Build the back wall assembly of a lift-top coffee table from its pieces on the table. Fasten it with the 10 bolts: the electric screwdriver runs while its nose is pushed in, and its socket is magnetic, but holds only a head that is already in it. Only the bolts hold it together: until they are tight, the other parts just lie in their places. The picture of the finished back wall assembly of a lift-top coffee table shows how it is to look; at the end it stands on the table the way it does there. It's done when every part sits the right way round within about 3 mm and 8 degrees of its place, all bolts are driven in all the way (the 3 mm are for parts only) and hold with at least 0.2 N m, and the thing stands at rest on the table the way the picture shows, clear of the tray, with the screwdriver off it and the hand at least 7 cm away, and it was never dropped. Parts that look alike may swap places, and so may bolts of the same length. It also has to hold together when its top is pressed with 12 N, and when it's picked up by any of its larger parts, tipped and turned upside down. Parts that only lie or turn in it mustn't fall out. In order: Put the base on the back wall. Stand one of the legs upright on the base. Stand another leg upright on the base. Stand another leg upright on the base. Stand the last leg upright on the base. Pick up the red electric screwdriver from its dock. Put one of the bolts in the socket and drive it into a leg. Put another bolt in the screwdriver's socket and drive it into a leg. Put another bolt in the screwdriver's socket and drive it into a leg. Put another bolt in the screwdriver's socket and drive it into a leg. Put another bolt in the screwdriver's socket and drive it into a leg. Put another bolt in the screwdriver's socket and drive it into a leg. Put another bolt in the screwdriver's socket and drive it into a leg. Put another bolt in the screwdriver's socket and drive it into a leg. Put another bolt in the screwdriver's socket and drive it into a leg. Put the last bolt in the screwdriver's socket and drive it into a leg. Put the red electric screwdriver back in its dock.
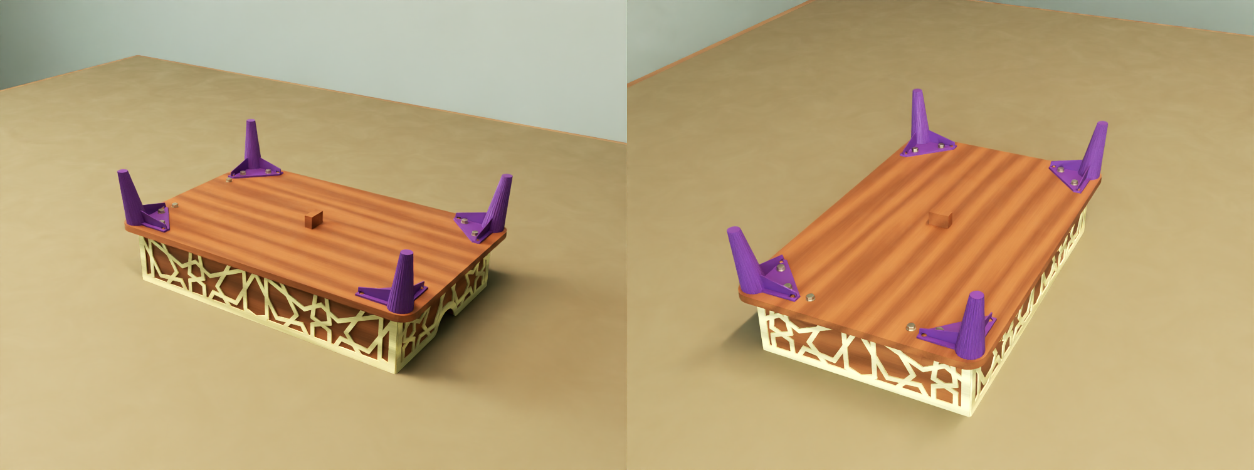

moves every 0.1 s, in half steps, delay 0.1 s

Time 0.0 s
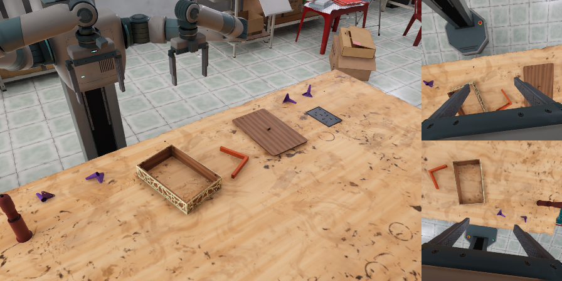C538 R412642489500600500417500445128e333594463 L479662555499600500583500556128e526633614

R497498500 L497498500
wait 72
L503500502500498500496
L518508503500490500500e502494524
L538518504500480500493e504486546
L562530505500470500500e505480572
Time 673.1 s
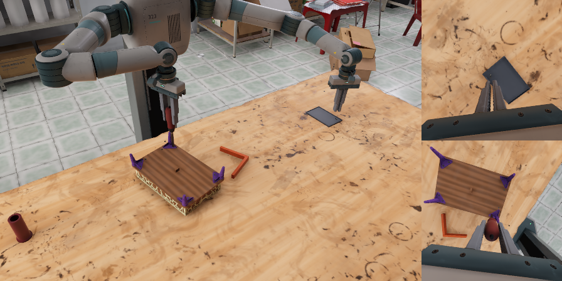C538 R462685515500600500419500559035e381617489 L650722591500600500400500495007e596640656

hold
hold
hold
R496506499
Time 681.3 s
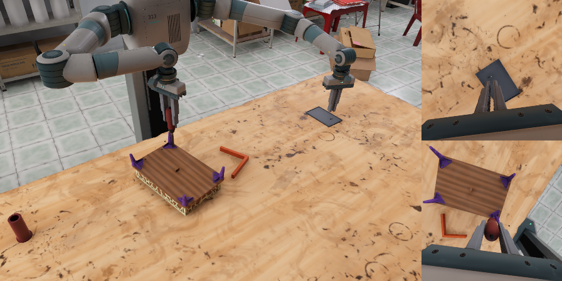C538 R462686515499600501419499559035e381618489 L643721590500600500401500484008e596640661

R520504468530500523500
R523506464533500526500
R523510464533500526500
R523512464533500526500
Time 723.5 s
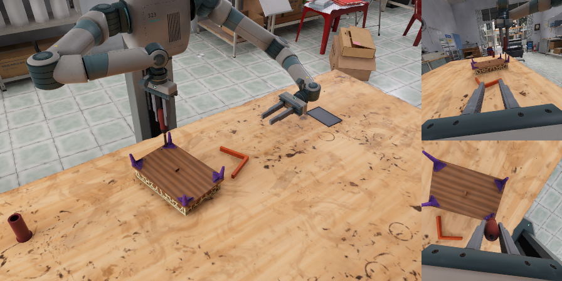C538 R455686515500600500419500559035e373620490 L558705546418519445444499583040e583673661

R513498480515500517500
R520502470524502524500
R526504467528500529500
R529506466528500529500
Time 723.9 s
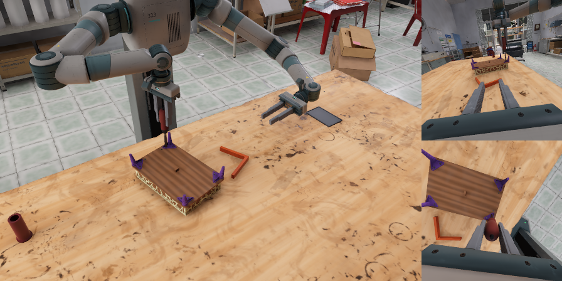C538 R456686513494600508419491558035e377619489 L558705546419519445444499583040e583673661

R530508468528500529500
R529510469529500528500
R529512469531500529500e596508501
R521504476524500521500e579494503
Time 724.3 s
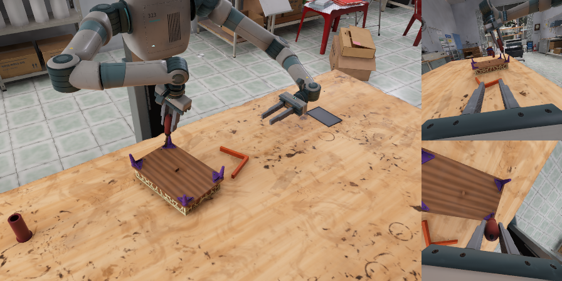C538 R461687508479595524423469555035e390621488 L558705546418519445444499583040e583673661

R515494484e554480502
R509478492
R504468495
R502470497
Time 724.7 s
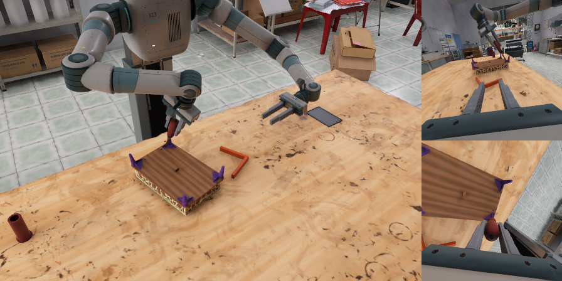C538 R464687505470589534426456551035e399619488 L558705546418519445444499583040e583672661

R501478498
hold
hold
hold
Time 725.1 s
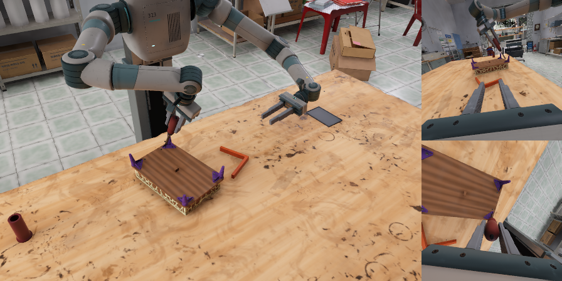C538 R465684504470589534426456551035e400617489 L558705546418519445444499583040e583673661

hold
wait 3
R497498500502500501500
hold
hold
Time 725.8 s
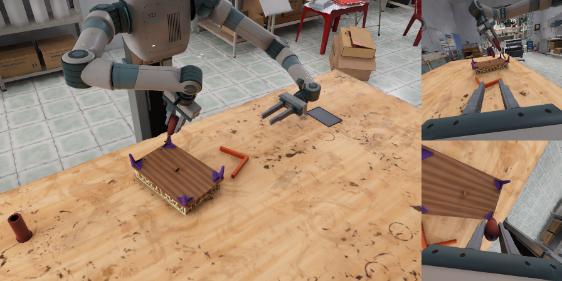C538 R465684504470589534426456551035e400617489 L558705546418519445444499583040e583673661

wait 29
R499496502
R497480500498500499500e503474500
R494456498497500498500e497448500 Le499502494
R480430487494500495500
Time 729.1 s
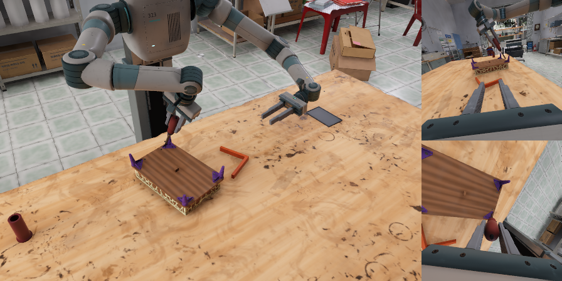C538 R465684504470589534427455551035e400617489 L558705546418519445444499583040e583673661

R460416474492500494500
R436418455493500492500e431432504
R411436439493500492500e411438507
R397460428493500492500
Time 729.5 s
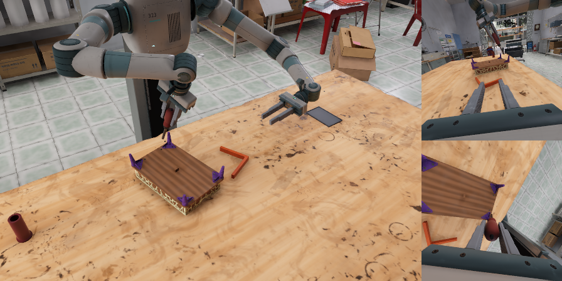C538 R460673501472591531425459553035e394607489 L558705546418519445444499583040e583673661

R389476421492500494500
R386484419491500493500e396492513
R386488419491500493500
R383490419491500493500
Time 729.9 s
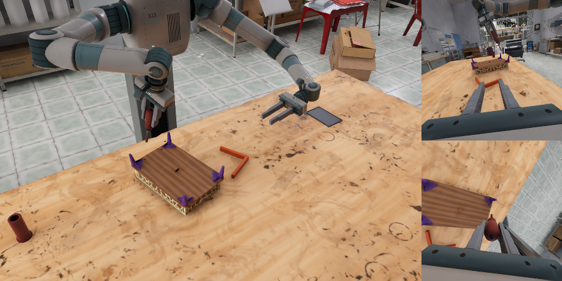C538 R445668489476593528424465554035e378602490 L558705546418519445444499583040e583673661

R381490418491500493500
R381492418491500493500e409504523
R383492417491500493500
R384492418491500493500
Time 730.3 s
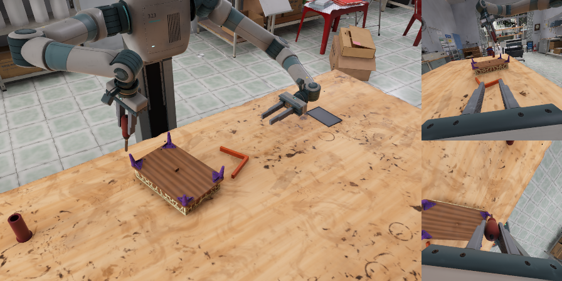C538 R427667477481595523422471556035e361603494 L558705546419519445444499583040e583673661

R386492419489500494500
R384492418489500494500
R383492417489500494500
R383492417491500493500
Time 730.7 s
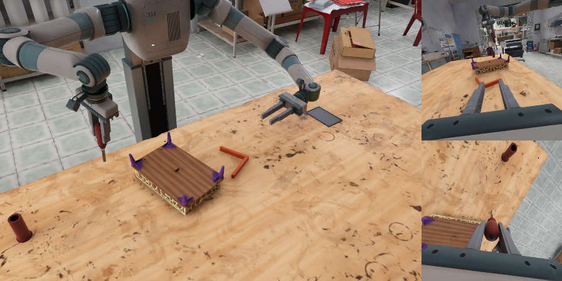C538 R410666464485597518421477557035e349604498 L558705546419519445444499583040e583672661

R383494419491500493500
R384494421491500493500e460504522
R383494419489500494500
R384494418489500494500
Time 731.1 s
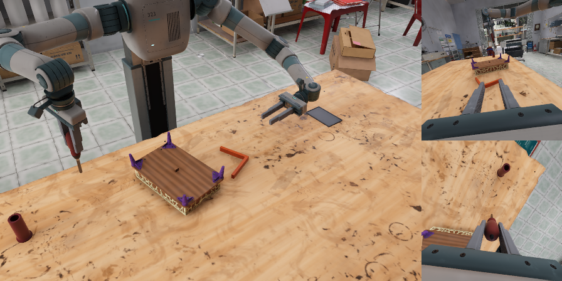C538 R392666451489598514420483558035e340605502 L558705546419519445444499583040e583672661

R384492418489500494500
R387492417491500493500
R388490419491500493500
R388488416489500494500
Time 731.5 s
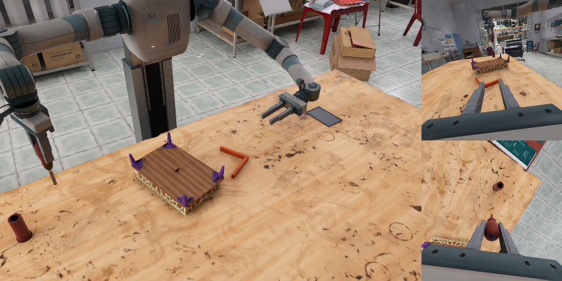C538 R375666439493599510420488559035e336606505 L558705546419519445444499583040e583673661

R388488416489500494500e519492489
R393496422489500494500 Le498498493
R405512434489500494500e528500484
R427532451491500495500
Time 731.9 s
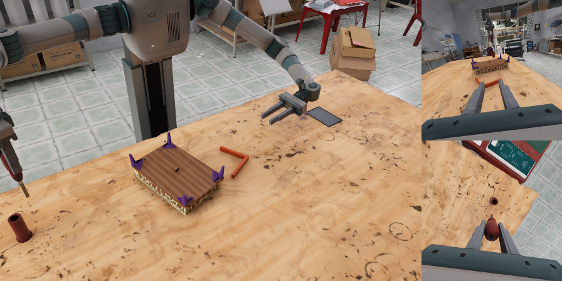C538 R358665426497600505420494559035e337606504 L558704546419519445444499583040e583672661

R453544469492500497500
R477540484494500498500
hold
hold
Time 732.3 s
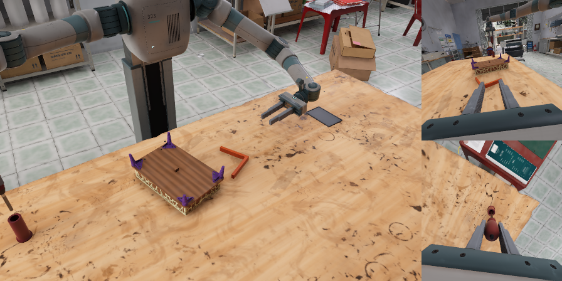C538 R348671419499600502420498559035e339608503 L558705546419519445444499583040e583673661

R500500503
hold
R502496501
hold
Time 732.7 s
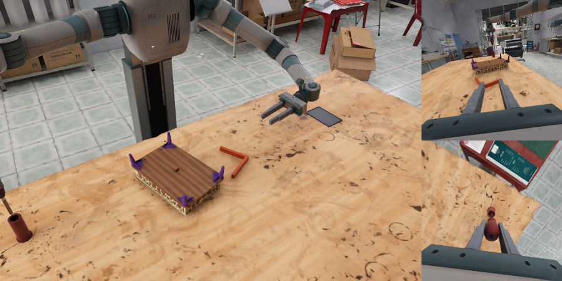C538 R348673419500600501420499559035e338609503 L558705546419519445444499583040e583673661

hold
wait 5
R501496506
R499506504498500499500
R499520504
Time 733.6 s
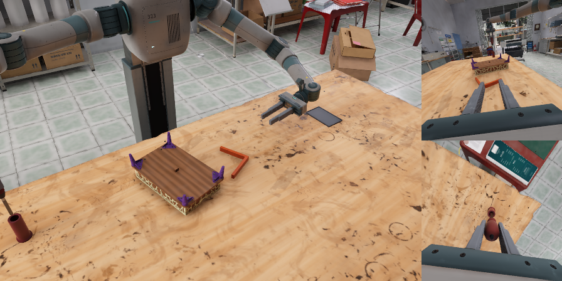C538 R348673419500600501420499559035e339609503 L558705546419519445444499583040e583673661

R498534503
R500544503
R502554504499498502500
R505560504
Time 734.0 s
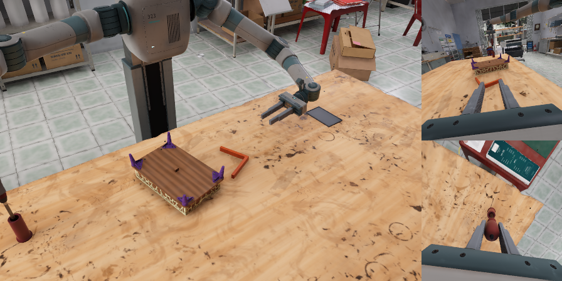C538 R348679419500600500420500559035e338611503 L558705546419519445444499583040e583673661

R504566505
R502568504
R499566504
R499558504
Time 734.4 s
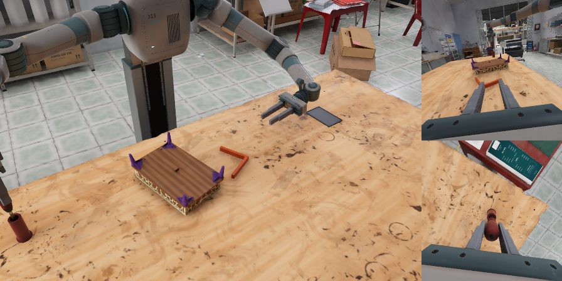C538 R348689419499600500419499559035e337615503 L558705546419519445444499583040e583673661

R499538504
R500520503
hold
hold
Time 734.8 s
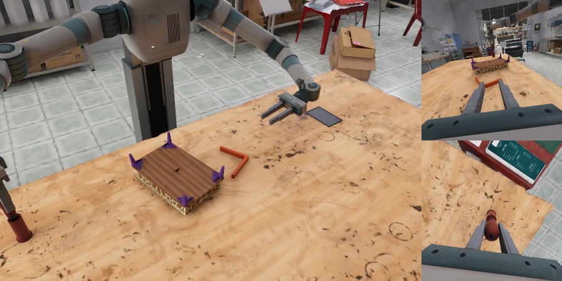C538 R348696419499600500419500559035e338618503 L558705546419519445444499583040e583673661

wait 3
R499496504
R499500504
R499504504
R500506503
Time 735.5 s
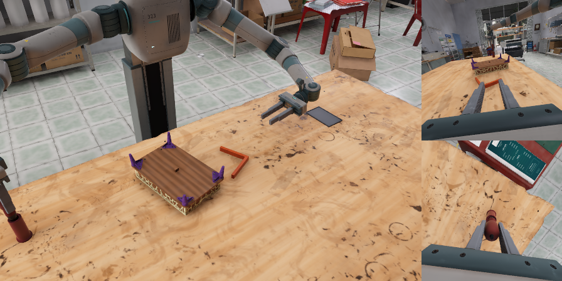C538 R348697419499600500419500559035e338618503 L558705546419519445444499583040e583673661

R500508503
R503508502
R500508503
R500508503
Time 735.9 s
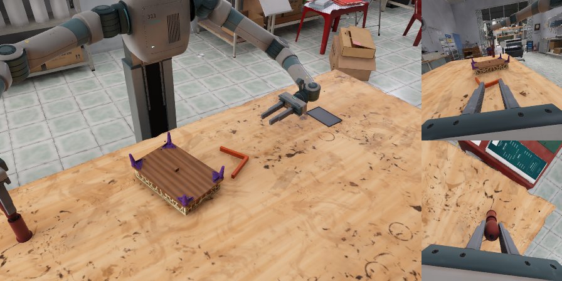C538 R348699419500600500419500559035e338619503 L558705546419519445444499583040e583673661

R499510502
R500494503
R499490502
hold
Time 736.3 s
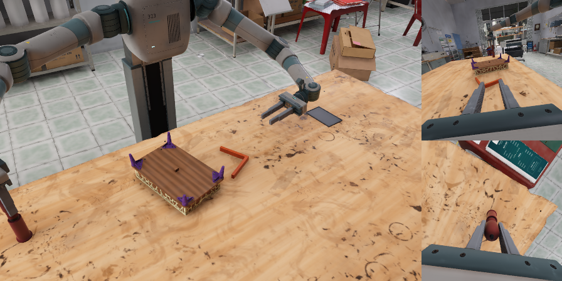C538 R348700419500600500419500559035e339620502 L558705546419519445444499583040e583673661

hold
hold
hold
hold
R499498502500500500525
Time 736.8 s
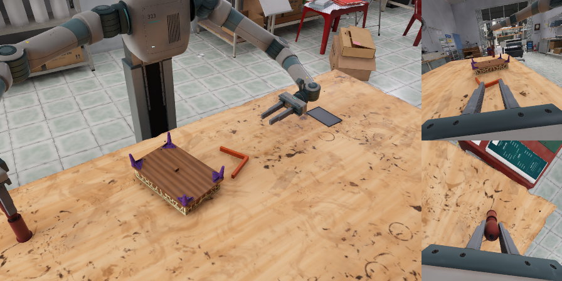C538 R348699419500600500419500559035e338619502 L558705546419519445444499583040e583673661

hold
hold
hold
hold
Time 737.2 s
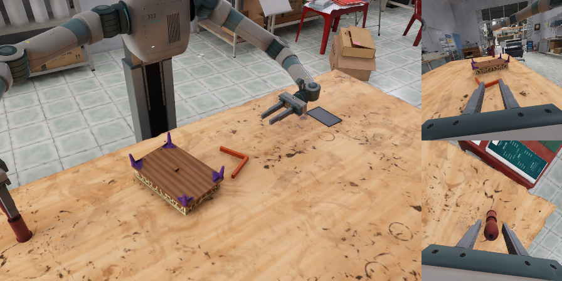C538 R348699419500600500419500559060e339620502 L558705546419519445444499583040e583673661

R499496504
hold
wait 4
R500490503
R500468503
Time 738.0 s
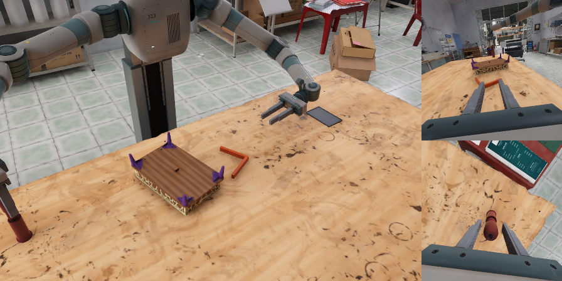C538 R348699419500600500419500559060e339620502 L558705546419519445444499583040e583673661

R502444501
R500418503
R502404504
R501394506
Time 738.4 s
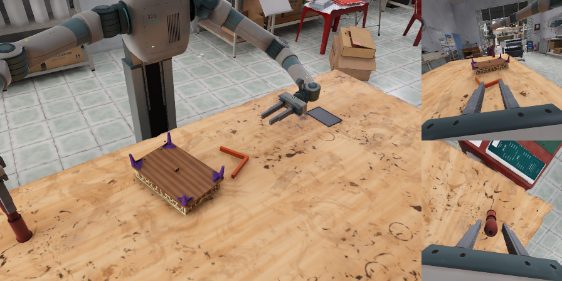C538 R348693419500600500419500559060e338617503 L558705546418519445444499583040e583673661

R501396506
R499404504
R499420504
R500446503
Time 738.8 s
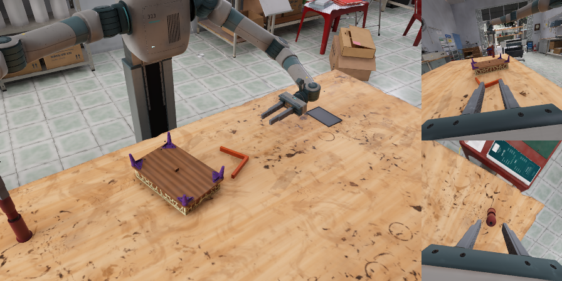C538 R348678419500600500419500559060e337612503 L558705546418519445444499583040e583673661

hold
hold
hold
hold
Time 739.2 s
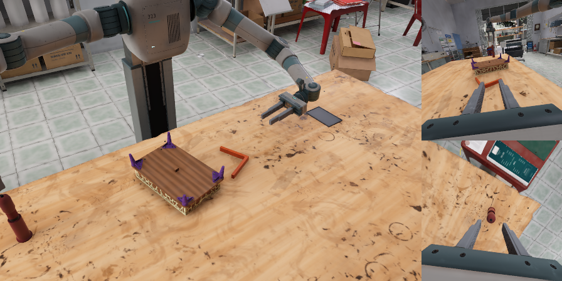C538 R348672419500600500419500559060e338610503 L558705546419519445444499583040e583673661

hold
hold
hold
hold
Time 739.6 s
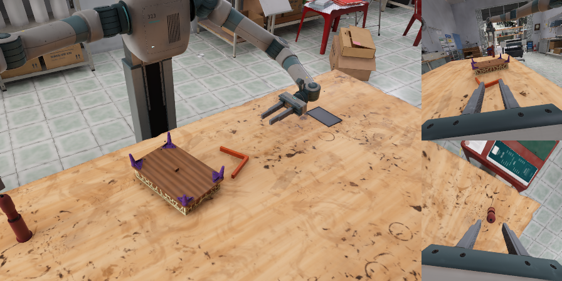C538 R348672419500600500419500559060e338610503 L558705546419519445444499583040e583673661

hold
hold
hold
hold
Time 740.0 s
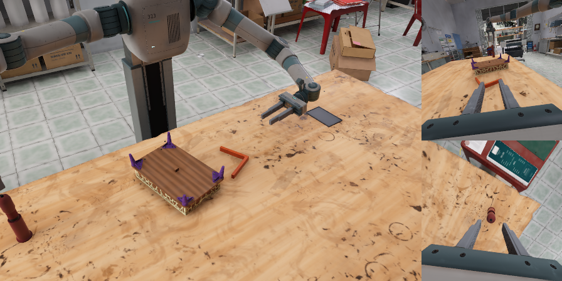C538 R348672419500600500419500559060e338610503 L558705546419519445444499583040e583673661

done
